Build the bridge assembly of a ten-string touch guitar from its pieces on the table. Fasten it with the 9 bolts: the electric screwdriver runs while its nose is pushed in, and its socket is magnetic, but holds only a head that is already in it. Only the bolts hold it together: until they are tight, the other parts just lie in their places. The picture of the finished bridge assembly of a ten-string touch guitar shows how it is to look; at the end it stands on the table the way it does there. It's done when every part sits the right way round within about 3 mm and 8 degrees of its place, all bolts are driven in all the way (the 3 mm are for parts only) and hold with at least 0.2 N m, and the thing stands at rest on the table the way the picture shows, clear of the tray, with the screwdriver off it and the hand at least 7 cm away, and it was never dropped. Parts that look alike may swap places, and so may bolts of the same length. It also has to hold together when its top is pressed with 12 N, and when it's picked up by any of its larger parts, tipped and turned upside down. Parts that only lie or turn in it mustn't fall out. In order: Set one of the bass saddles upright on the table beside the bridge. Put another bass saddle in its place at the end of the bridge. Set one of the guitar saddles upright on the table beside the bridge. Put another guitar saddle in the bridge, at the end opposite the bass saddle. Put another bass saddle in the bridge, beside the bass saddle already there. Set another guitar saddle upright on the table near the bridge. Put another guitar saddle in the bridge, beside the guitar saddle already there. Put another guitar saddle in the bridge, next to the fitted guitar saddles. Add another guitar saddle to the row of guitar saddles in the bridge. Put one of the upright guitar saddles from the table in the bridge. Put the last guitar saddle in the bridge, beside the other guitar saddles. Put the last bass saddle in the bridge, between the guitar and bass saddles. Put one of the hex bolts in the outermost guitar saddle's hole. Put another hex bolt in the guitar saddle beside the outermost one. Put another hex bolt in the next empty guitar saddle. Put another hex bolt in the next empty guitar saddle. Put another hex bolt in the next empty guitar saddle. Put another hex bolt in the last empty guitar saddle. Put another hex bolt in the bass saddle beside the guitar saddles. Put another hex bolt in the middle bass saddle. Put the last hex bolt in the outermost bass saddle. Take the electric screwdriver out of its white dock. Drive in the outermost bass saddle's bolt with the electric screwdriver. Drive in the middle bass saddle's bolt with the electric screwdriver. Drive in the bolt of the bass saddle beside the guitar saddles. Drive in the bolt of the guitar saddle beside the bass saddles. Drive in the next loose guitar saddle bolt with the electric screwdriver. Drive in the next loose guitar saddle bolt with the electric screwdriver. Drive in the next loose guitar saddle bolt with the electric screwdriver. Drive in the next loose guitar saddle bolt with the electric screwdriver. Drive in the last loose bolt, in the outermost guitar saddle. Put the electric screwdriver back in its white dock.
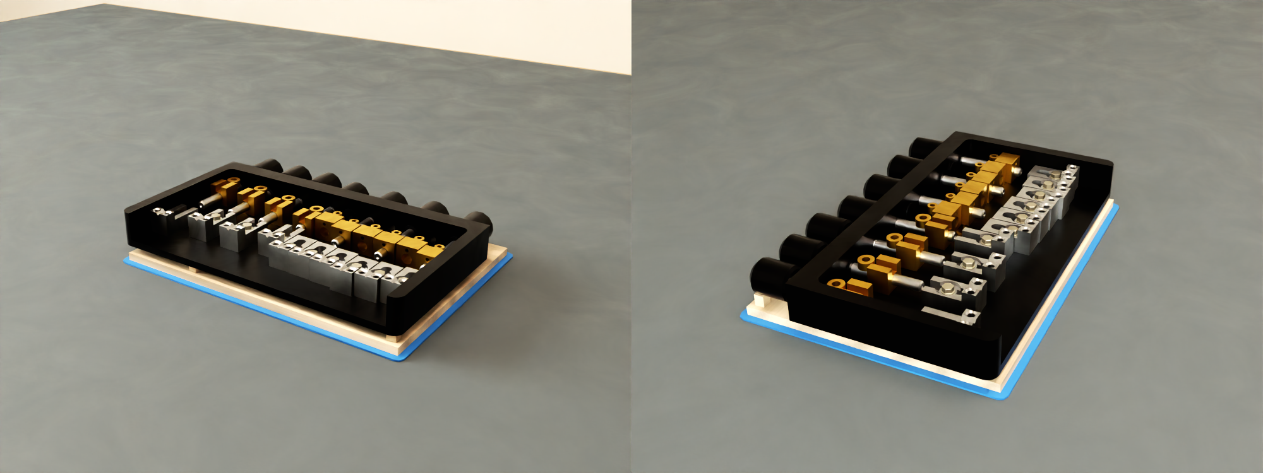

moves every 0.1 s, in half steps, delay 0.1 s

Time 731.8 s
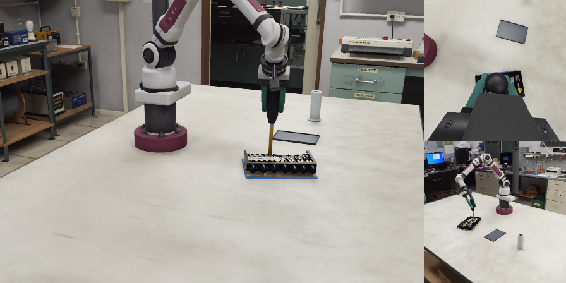C520 R546595582508588547599501483036

R487498500498500499500
R485498502
R487498502
R491500502
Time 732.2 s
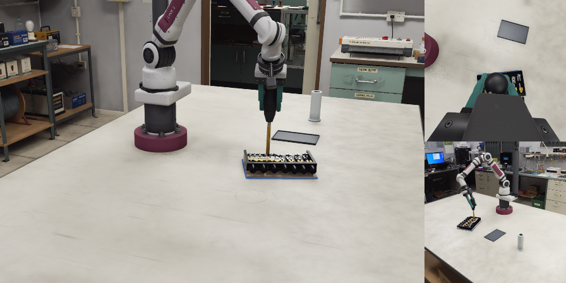C520 R544594583508588546598500483036

hold
hold
R500498500
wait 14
R500502500
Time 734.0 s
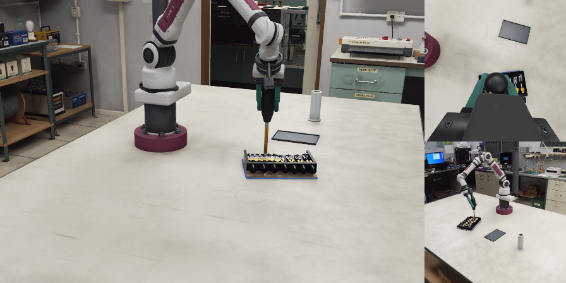C520 R542595583508588546599500483036

R500506500
R500506500
hold
hold
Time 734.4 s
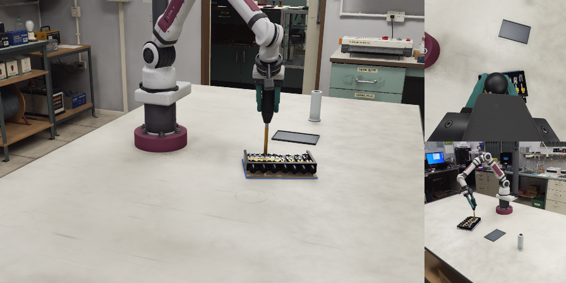C520 R542595583508588546599500483036

hold
hold
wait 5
R498502499
R497502497
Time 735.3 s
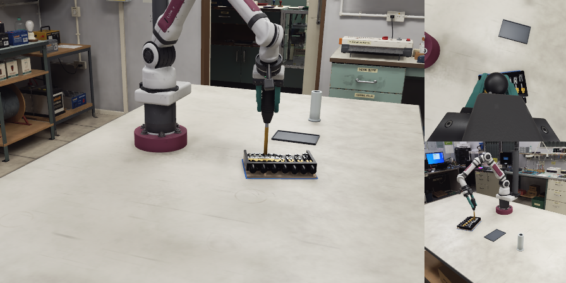C520 R542595583508588546599500483036

hold
hold
hold
hold
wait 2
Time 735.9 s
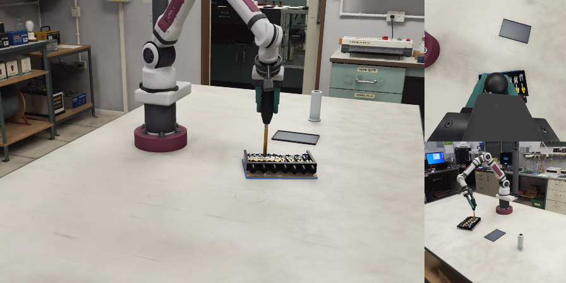C520 R542596583508588546599500483036

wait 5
R500502500
R500504500
R500504500
hold
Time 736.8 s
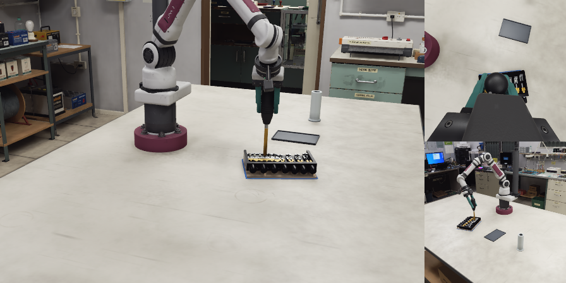C520 R542596583508588546599500483036

R500504500
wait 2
R498504499
hold
R500504500
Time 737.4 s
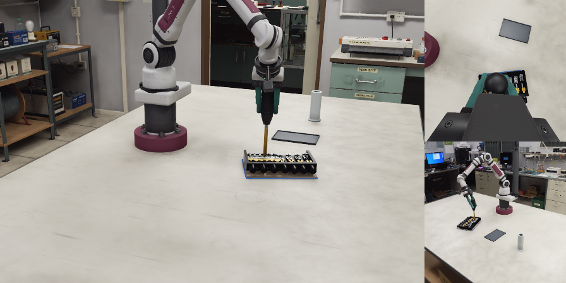C520 R542596582508588547599500483036

hold
hold
hold
hold
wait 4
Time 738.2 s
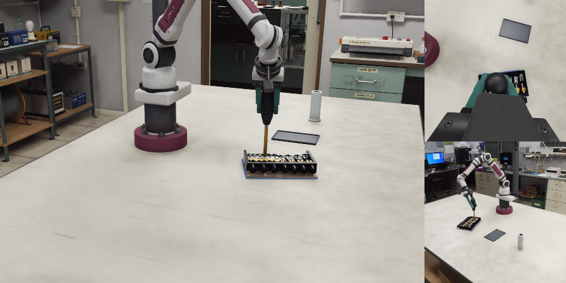C520 R542596582508588546599500483036

R500506500
hold
hold
hold
R500506500
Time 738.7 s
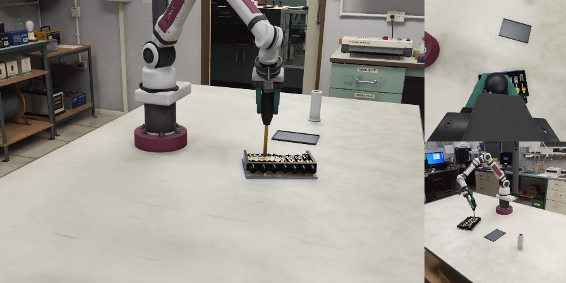C520 R542596582508588547599500483036

hold
R498506499
hold
R500506500
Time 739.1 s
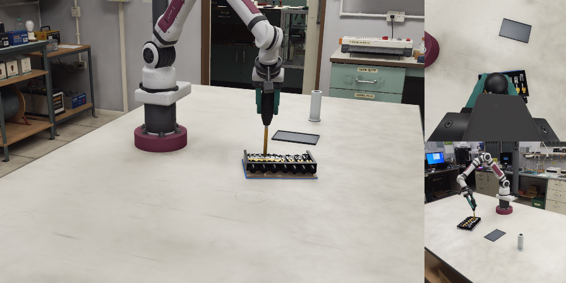C520 R542597582508588547599500483036

hold
hold
hold
R500506500
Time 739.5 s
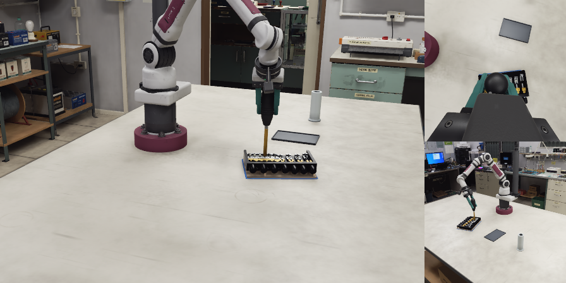C520 R542597582508588547599500483036

hold
hold
hold
R498506499
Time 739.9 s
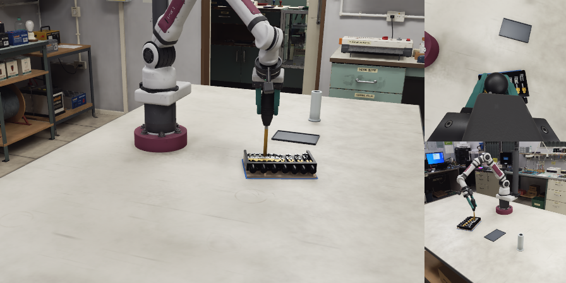C520 R542597582508588547599500483036

hold
hold
R500506500
hold
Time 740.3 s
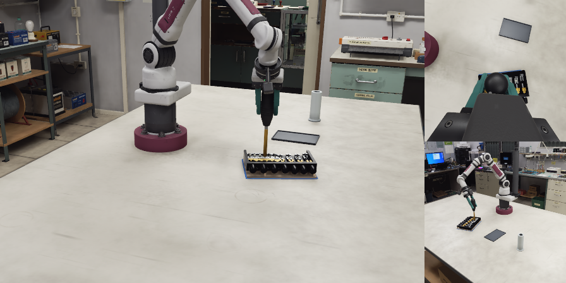C520 R542597582508588547599500483036

hold
hold
R500506500
hold
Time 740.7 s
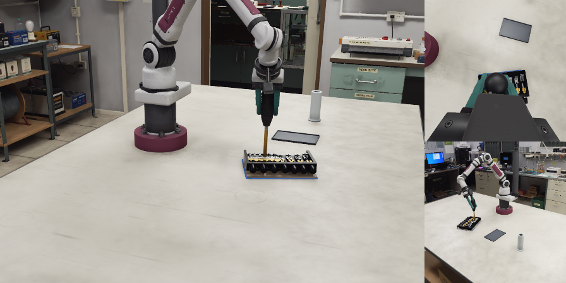C520 R542597582508588547599500483036

R500506500
hold
hold
hold
